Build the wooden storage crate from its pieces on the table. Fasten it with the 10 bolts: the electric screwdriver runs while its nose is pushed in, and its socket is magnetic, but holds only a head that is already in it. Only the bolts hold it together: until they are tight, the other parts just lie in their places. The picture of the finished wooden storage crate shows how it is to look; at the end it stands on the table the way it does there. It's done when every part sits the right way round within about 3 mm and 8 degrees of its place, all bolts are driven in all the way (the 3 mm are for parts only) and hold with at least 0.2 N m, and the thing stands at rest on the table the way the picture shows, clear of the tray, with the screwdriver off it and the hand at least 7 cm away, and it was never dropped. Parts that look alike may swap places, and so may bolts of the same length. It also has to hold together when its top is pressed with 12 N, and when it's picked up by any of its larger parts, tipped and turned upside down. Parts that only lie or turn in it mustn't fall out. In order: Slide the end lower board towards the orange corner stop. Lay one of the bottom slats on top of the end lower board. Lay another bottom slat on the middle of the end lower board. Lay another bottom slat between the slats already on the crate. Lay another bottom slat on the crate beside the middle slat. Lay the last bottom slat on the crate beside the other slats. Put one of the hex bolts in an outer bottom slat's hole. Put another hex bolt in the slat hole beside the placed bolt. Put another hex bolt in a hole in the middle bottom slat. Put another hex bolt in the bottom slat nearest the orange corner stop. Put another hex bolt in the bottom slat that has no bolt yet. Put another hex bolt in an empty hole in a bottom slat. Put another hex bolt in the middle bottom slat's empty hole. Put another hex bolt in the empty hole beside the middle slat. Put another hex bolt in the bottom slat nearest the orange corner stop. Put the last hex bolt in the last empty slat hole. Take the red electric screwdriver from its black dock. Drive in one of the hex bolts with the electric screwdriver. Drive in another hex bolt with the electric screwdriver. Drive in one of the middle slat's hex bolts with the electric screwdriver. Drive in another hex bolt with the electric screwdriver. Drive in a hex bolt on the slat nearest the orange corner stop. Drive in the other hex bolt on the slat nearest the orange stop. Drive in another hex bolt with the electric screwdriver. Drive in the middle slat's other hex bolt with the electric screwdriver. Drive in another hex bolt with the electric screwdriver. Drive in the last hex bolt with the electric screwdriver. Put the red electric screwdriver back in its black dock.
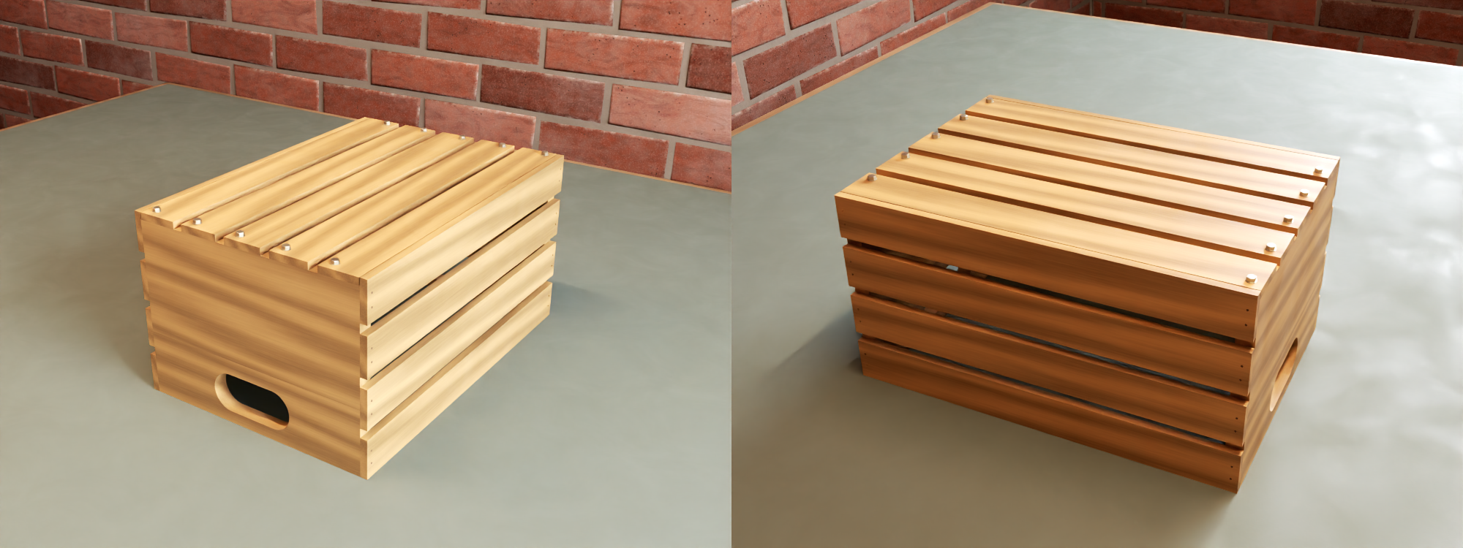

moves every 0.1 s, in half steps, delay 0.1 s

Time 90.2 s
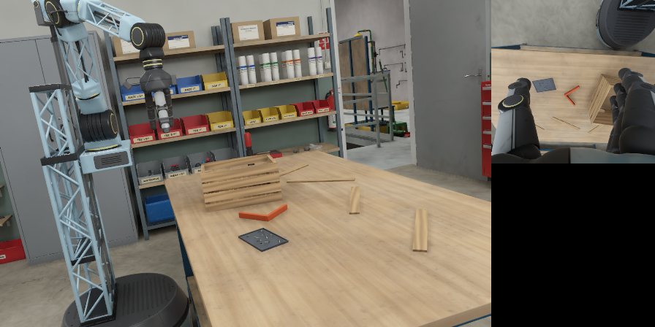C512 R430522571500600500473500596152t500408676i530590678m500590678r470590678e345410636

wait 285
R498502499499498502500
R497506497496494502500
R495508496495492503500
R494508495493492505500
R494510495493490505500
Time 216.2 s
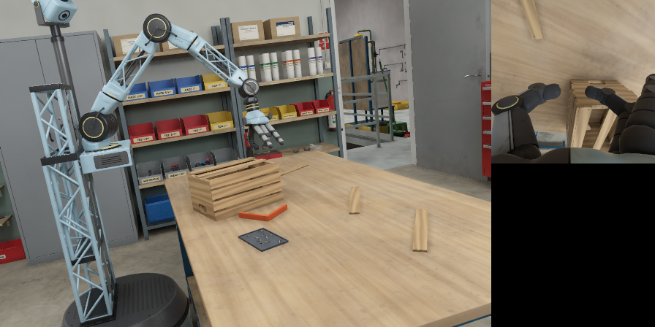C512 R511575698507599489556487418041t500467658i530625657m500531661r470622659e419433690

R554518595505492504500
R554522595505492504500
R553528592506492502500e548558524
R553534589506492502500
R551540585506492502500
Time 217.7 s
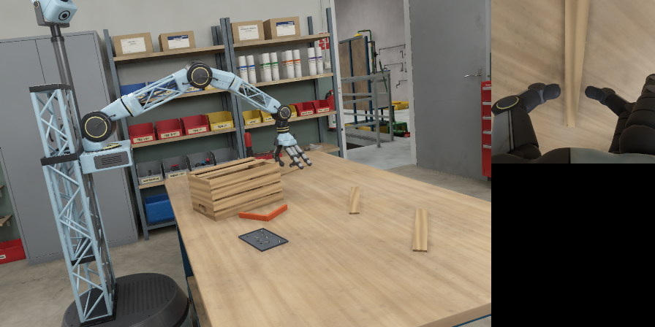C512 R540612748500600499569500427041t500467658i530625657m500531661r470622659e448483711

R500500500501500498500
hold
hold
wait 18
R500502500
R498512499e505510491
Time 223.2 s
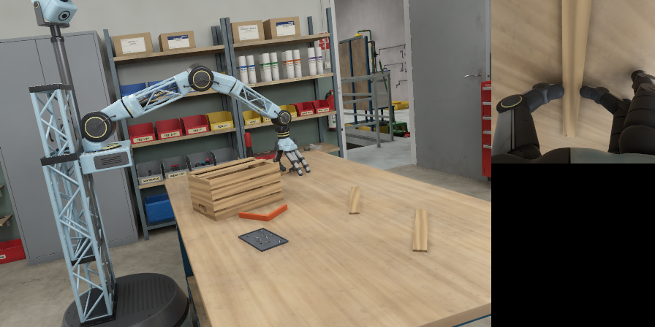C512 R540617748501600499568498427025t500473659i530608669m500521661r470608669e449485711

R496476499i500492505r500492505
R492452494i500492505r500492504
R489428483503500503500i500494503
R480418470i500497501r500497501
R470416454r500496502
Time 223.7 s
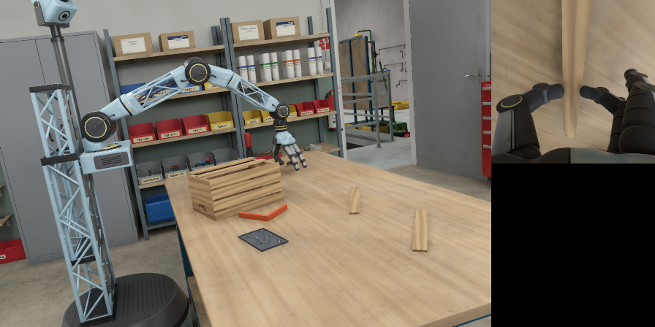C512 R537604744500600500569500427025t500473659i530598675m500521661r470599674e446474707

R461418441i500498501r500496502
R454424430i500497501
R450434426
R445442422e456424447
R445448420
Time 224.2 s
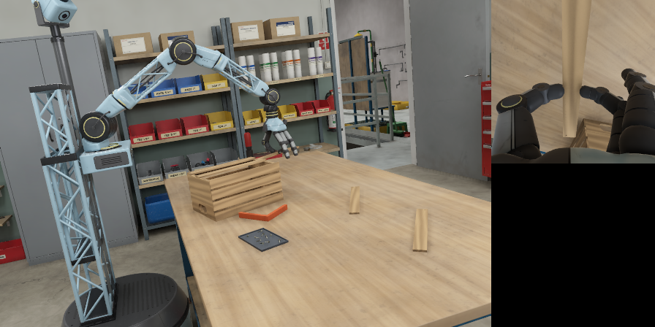C512 R525585727501600501569500427025t500473659i530594676m500521661r470595676e434451695

R443454416499502502500
R443460416
R441464414500504503500
R441468411500506503500
R442472410499506502500e450454453
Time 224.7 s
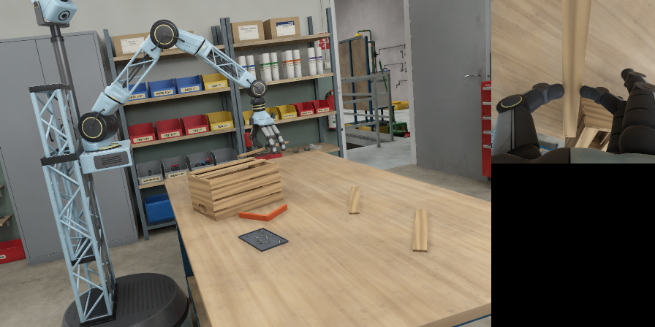C512 R510575704501600501566500425025t500473659i530594676m500521661r470595676e420434682

R441474411499506502500
R441478409500506503500
R441482409500508503500
R441486409499508502500
R441490409499508502500
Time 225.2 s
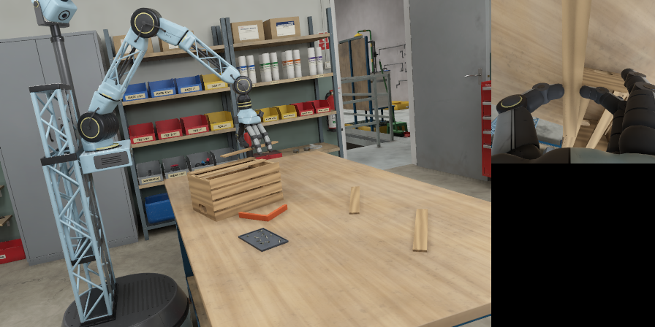C512 R495570682500600500562500422025t500473659i530594676m500521661r470595676e409426673

R438494409500508500500
R438498409500508500500
R437504410499510502500e461484465
R440512416500510503500
R449520424500508503500
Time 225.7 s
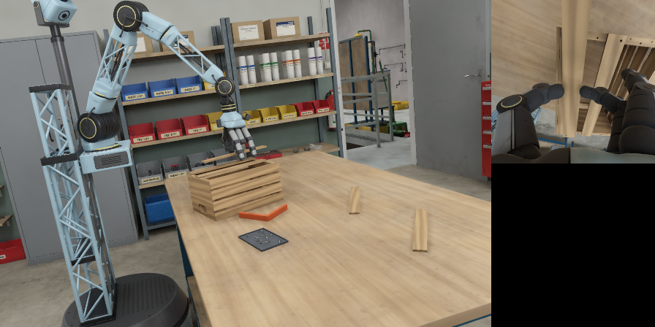C512 R478570656500600500555500416025t500473659i530594676m500521661r470595676e396419663

R461524438499506502500
R474530463
R487526481500502500500
R494516492
hold
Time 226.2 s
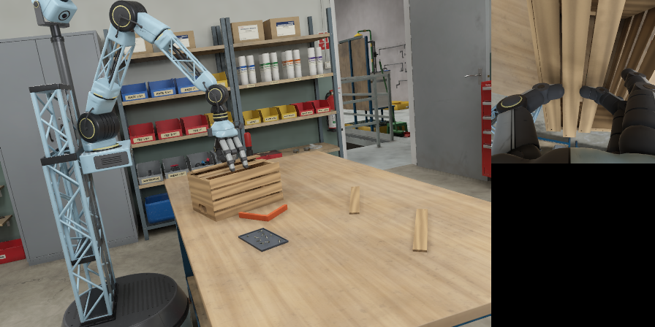C512 R471576646500600501552501415025t500473659i530594676m500521661r470595676e396420658

hold
hold
R500500500498500499500
hold
hold
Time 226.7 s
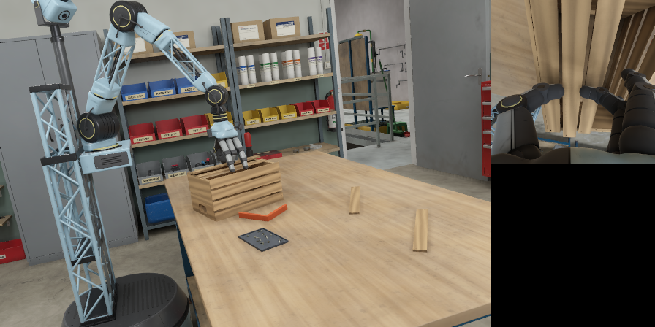C512 R471576646500600500552500415025t500473659i530594676m500521661r470595676e396420659

hold
hold
R500498500
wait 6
R500500500
R500504500
R502506501500502500500
R502506501
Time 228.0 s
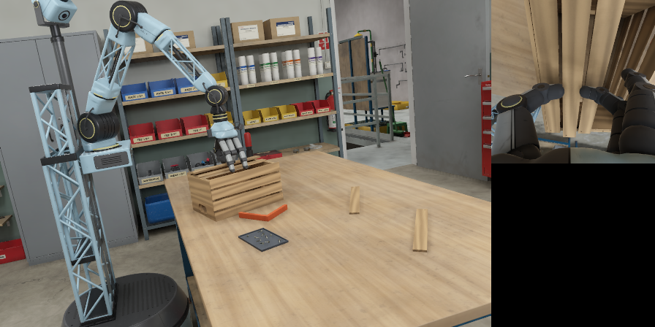C512 R471577646500600500552500414025t500473659i530594676m500521661r470595676e396420659

R500504500
R500504500
R500504500
hold
R500502500
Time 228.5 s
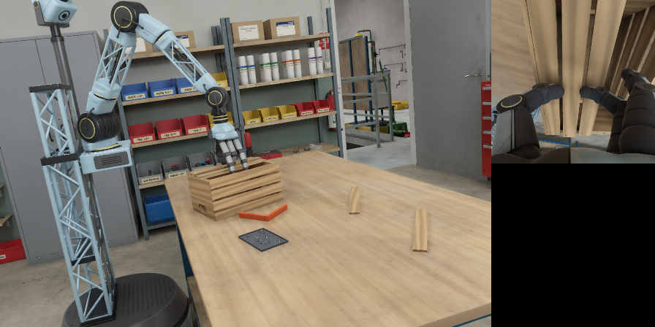C512 R471578646500600500551500414025t500473659i530594676m500521661r470595676e397420658

R499502502
R499502502
R500502500
hold
hold
hold
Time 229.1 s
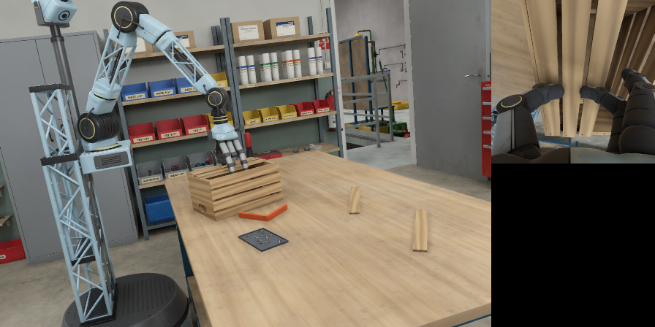C512 R471578646500600500551500414025t500473659i530594676m500521661r470595676e397421658

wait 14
Rt500507497m500489495
Rt500502499m500497499
Rt500499500m500501500
hold
Rt500498500m500502500
Rt500498500i500502499m500502500r500502499
Rt500496500i500507497m500505500r500507497
Rm500504500
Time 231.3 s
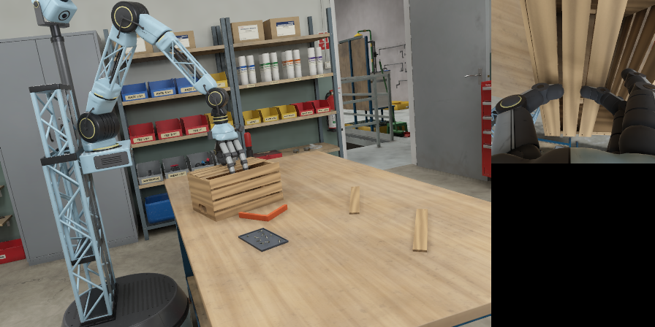C512 R471579646500600500551500414028t500471658i530595676m500523661r470596676e397421658

hold
Rt500499500
hold
hold
Rt500501500
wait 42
R499494507500498500500
R499484520500492500500
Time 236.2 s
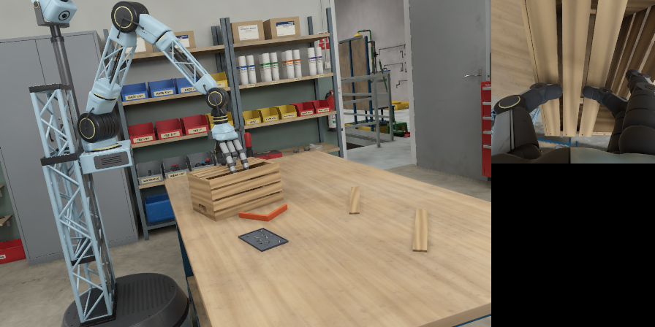C512 R471578646500600500552500414033t500470658i530601673m500526661r470602673e397420659

R498474540500488500500t500501500i500509494r500509494
R498472561500484500500t500502500i500516490r500513491
R500470578500484500500i500516489r500517488
R498470592499482502500i500514490r500514489
R497470600500482500500i500509493r500510492
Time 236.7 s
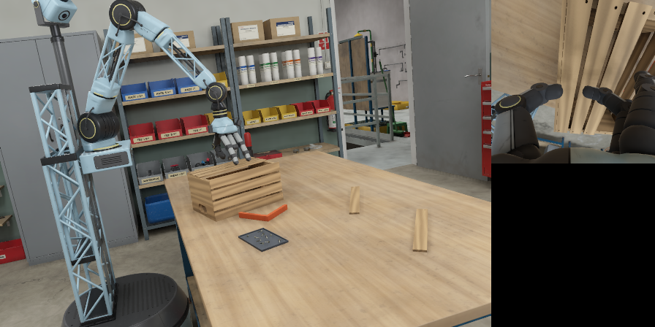C512 R471572659501600500561499420032t500471658i530614665m500526661r470613666e394417664

R498474602502482501500i500507495r500506495
R499474601502484501500
R498474602502484501500e490490531
R498476602500484500500r500501499
R499478601500482500500i500502498
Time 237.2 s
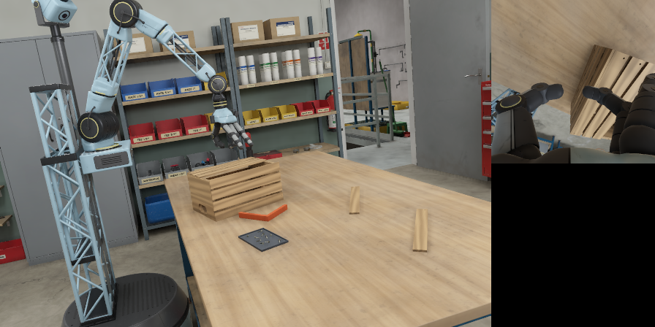C512 R470564688500600499574499432032t500471658i530623659m500526661r470624657e389412677

R499480601502482501500
R499480601502484501500
R500480599502484501500
R500480602502484501500e505502525
R498482602500484500500
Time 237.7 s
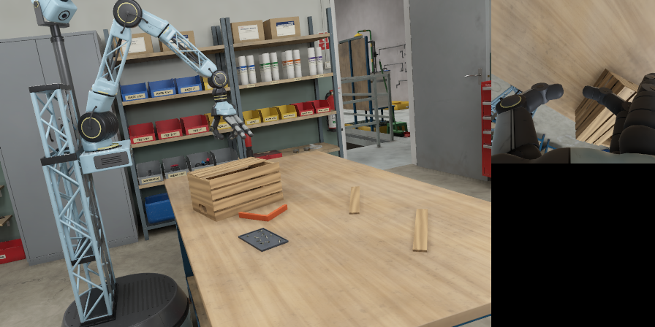C512 R470559715500600499583500445032t500471658i530623659m500526661r470624657e390412686

R499482601500484500500
R499484604503484500500
R499484604503484500500
R499484604500482500500e520512530
R501486605500482500500
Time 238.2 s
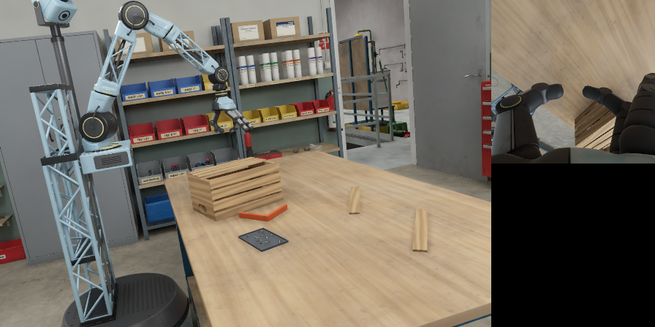C512 R470555740500600500590500456032t500471658i530623659m500526661r470624657e392413693

R499490604502482501500
R498490602502482501500
R496492601501482498500
R498494595501482498500
R497500581500484500500
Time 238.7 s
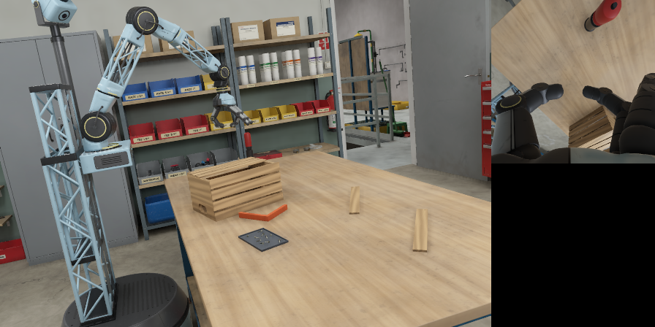C512 R469552768500600499596500472032t500471658i530623659m500526661r470624657e398418703

R500508562500484500500
R501512540503488500500e522518511
R499508517503494500500
hold
R500498500
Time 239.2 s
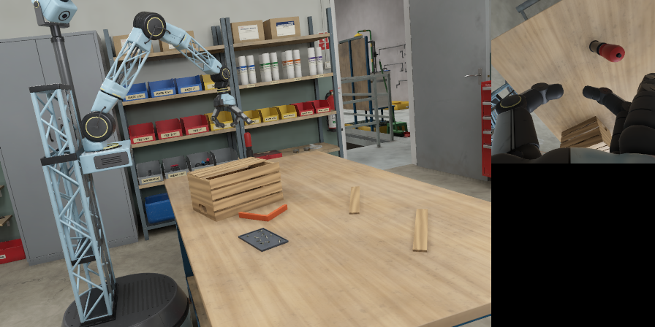C512 R469553782500600500599500484032t500471658i530623659m500526661r470624657e403423709

hold
R501500498
hold
hold
B497500500
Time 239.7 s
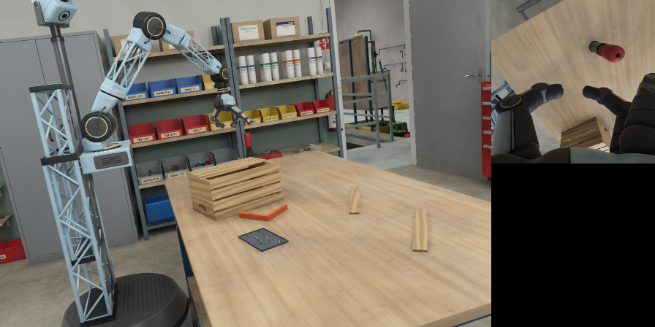C512 R469553782500600500599500484032t500471658i530623659m500526661r470624657e403423709

B487500500
B476500500
B473500500
B482500500
R504502498 B493500498
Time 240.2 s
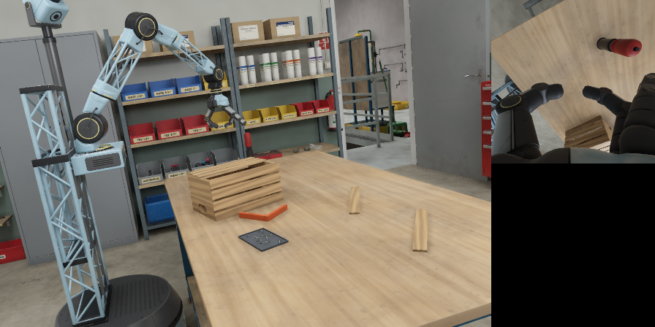C512 R459553780500600500599500484032t500471658i530623659m500526661r470624657e394422707

R509504495 B500500494
R510500485500502500500 B500500488
R514498478500504500500 B500500481
R516498472500506500500 B500500474
R519500469500506500500 B500500469
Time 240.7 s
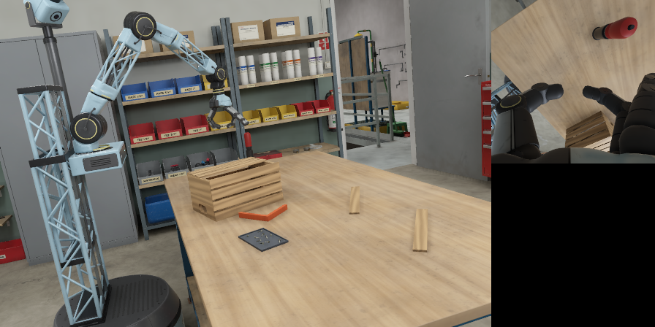C512 R466553770500600500597500478032t500471658i530623659m500526661r470624657e395422703

R517502467500506500500 B500500463
R513500469500506500500 B500500457
R513500469500506500500 B500500452
R510500469500504500500 B500500447
R507498470500504500500 B500500442
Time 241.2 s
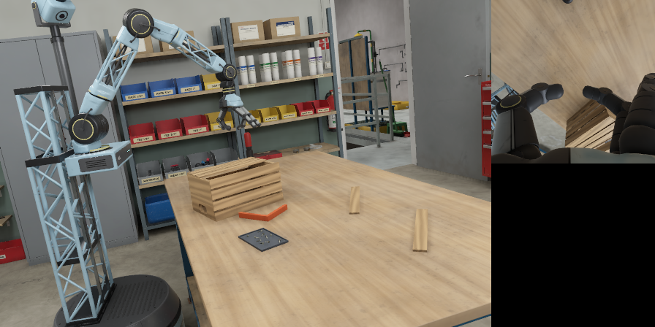C512 R482553732500600500590500456032t500471658i530623659m500526661r470624657e397422683

R507500470500504500500 B500500438
R506500474500504500500 B500500434
R504500477500504500500 B500500431
R502500476500504500500 B500500427
R501500477500504500500 B500500424
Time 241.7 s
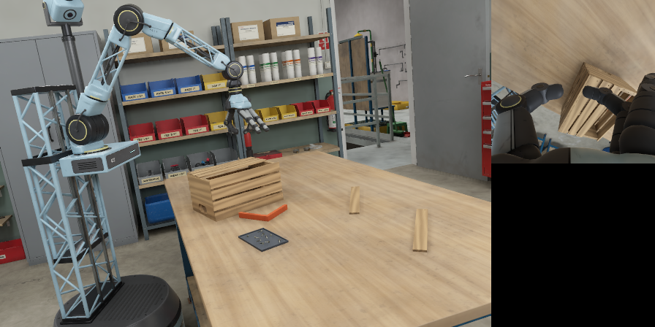C512 R489553680500600500574500432032t500471658i530623659m500526661r470624657e393422659

R500498479500504500500 B500500422
R497498485 B500500421
R497500487500502500500 B500500419
R498500490 B500500418
R498500493 B500500418
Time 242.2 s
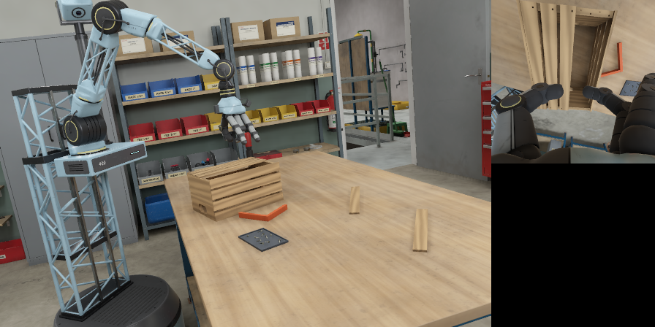C512 R479553623500600500549500413032t500471658i530623659m500526661r470624657e382422634

B500500418
B500500419
B500500420
R502500504 B500500421
R503500505 B500500423
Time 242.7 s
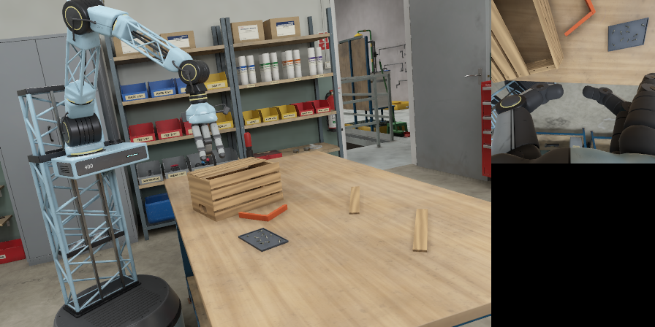C512 R454553575500600500520500402032t500471658i530623659m500526661r470624657e365422614

R506500508 B500500426
R508498512500498500500 B500500430
R511498515500496500500e500500497 B500500433
R514500514 B500500437
R515502513500496500500 B500500441
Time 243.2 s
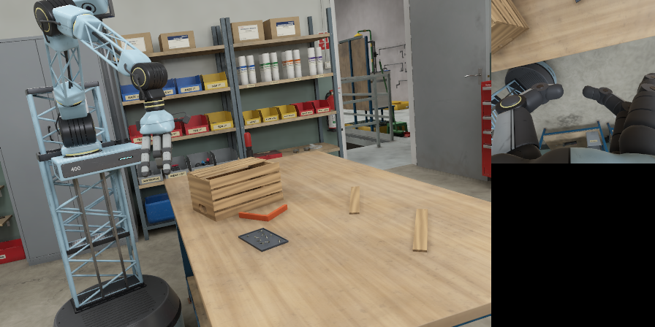C512 R428553546500600500499500400032t500471658i530623659m500526661r470624657e350422604

R520500517 B500500446
R520498517498496499500 B500500451
R520498517498496499500 B500500456
R523500516500496500500 B500500461
R527500518500494500500 B500500467
